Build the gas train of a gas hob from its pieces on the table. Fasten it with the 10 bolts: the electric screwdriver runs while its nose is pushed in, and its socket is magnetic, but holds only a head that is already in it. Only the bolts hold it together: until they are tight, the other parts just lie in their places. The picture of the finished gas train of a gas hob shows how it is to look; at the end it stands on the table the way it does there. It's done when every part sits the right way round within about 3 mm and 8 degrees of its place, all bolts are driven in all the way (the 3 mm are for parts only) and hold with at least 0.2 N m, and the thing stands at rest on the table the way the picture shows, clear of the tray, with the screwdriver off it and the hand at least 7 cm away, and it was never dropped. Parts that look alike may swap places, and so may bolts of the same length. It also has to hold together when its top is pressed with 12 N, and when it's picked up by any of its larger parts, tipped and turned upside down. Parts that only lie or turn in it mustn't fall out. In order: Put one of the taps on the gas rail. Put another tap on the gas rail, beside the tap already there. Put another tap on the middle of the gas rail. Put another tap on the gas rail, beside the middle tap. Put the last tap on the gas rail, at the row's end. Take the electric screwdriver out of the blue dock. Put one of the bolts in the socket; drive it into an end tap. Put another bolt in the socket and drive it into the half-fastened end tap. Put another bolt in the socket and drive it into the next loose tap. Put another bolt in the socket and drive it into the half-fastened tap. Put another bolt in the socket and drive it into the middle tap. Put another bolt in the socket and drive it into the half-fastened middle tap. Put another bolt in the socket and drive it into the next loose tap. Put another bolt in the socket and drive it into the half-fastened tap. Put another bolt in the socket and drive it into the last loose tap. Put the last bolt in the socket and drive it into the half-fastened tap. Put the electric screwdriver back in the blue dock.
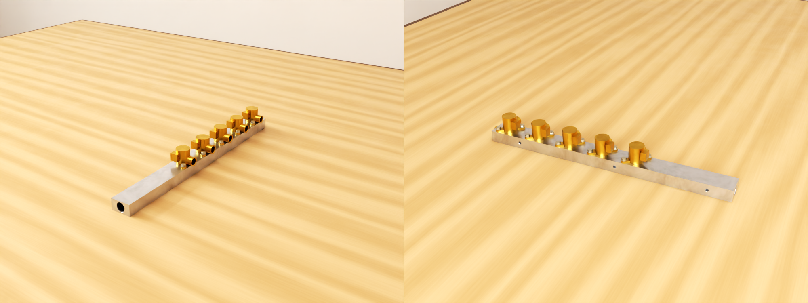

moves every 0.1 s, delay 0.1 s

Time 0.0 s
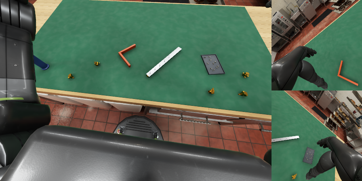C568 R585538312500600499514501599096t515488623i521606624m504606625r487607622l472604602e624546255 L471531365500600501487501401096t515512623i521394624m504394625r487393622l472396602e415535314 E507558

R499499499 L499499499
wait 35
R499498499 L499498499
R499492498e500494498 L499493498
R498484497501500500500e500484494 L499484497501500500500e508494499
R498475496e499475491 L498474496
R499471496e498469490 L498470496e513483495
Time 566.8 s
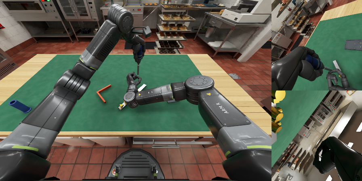C550 R504601368564502577423499564000t518541606i519552607m507544566r490542559l479541553e562566306 L501565366499600502444502417025t516474624i524434625m507435625r490457556l478458550e437561307 E500546

R494499490t502515491i503487492r499500500l500501500
R492500484498500503500t503517488i502485489m500501498r500500498l500501499
R494500481495501506500t503517488i500486490r500501497l500501498
R501501478490501511500t504516490i502486490m500500497e510501499 L499502498500502500500
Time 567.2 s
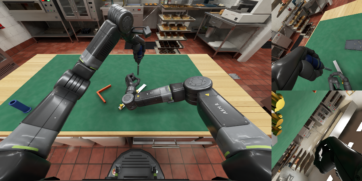C550 R501601363564507576424498564000t516543606i520551607m507545565r490542558l478542553e562568306 L501565366499600502444502417025t516474624i524434625m507435625r490457556l478458550e437561307 E500546

R510500478487501516500t504515490m500500499 L497508496500504500500
R520499479483501521500t503513492i502488492 L495517494500507500500
R528499481480501524500t503511493i502490493m500500501r500499501 L494523493500511500500
R532499484479501525500l501499501 L491531491500515499500
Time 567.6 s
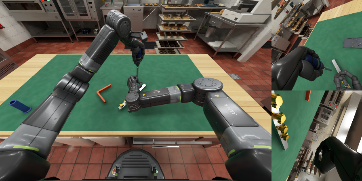C549 R512605358558541570425493566000t516543606i520551608m507545564r490543557l478542552e579570307 L504573369499600502437501422025t516474624i524434625m507435625r490457556l478458550e438568309 E500546

R533500485479501525500t503510494i502491494m500500502r500499502e555497480 L488537490500517499500
R533500485478501526500t503511493i502490493 L487540489500517500500
R533499485478501526500m500500501l500500501 L488539489500516500500t503466486
R534500485478501526500t503510494i502491494 L490536490500514499500
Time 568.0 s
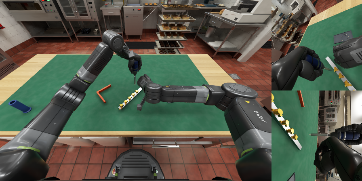C550 R520605348538577551429488570000t516543606i519551608m507545566r490542559l479541553e597567294 L495587361500600503421502439025t516474624i524434625m507435625r490457556l478458550e426577301 E500546

R534501486478502525500 L492532491499511499500
R528502490478502526500m500500501 L495525494499508500500
R521503495478501526500 L497519496
R511504504478501526500 L498513498500502500500
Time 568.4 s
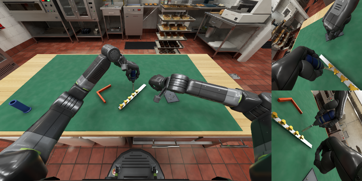C550 R530607343507597523435487575000t516543606i519551608m507544566r490542559l478541553e614565280 L493599359501600502414502449025t516474624i524434625m507435625r490457556l478458550e423584297 E500546

R502504512478501526500e507497493 L498507499
R493505519478501526500 L498502500
R487505524478501526500
R484505525479501526500
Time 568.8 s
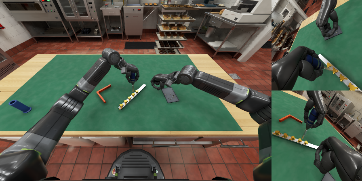C550 R529609348476597497440488579000t516543606i519551608m507545567r490542559l478541553e615565279 L492601359501600502414502450025t516474624i524434625m507435625r490457556l478458550e422585297 E500546

R484506525479501526500
R484507525478501527500
R483508524478501526500
R483508523479502526500
